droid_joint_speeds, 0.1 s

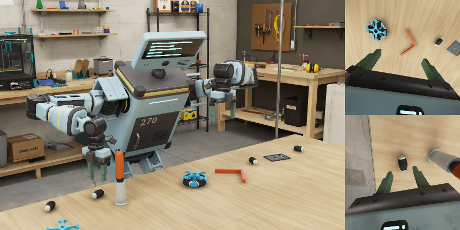R joints 78 97 -57 126 -91 80 -82, 348 -460 90, 0 0 -100, 93 38 0, 54. L joints 136 26 -83 96 -74 102 -107, 489 96 279, 0 0 -100, 0 100 0, 110. Torso joints 359. Base. Camera 1825 -1174 707, -78 58 -22, 60 80 -1

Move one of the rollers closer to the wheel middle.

[-0.06, 0.03, -0.06, 0.01, -0.06, -0.11, 0.00, 0.51, 0.00, 0.01, 0.00, 0.01, 0.00, 0.00, 0.01, 0.00, 0.000, 0.000, 0.000, 0.00]
